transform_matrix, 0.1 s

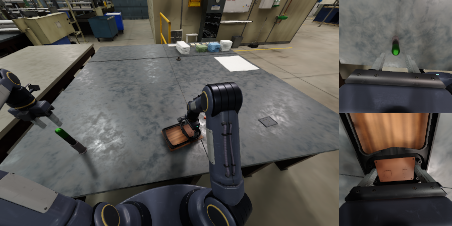R 496 -234 25, 1 -4 -100, 97 25 0, 108. L 460 480 271, 0 0 -100, 0 -100 0, 58. Base. Head -9 46. Camera 53 -12 686, 68 -11 -72, -16 -99 0
right matrix: -0.254 0.967 0.012 0.496 0.966 0.254 -0.041 -0.234 -0.043 0.001 -0.999 0.025; gripper: 0.108
left matrix: 1.000 0.002 0.000 0.460 0.002 -1.000 -0.005 0.480 0.000 0.005 -1.000 0.271; gripper: 0.058
base: 0.000 0.000 0.000
head: -0.159 0.803

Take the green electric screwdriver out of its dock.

right matrix: -0.254 0.967 0.013 0.496 0.966 0.254 -0.040 -0.234 -0.042 0.003 -0.999 0.026; gripper: 0.110
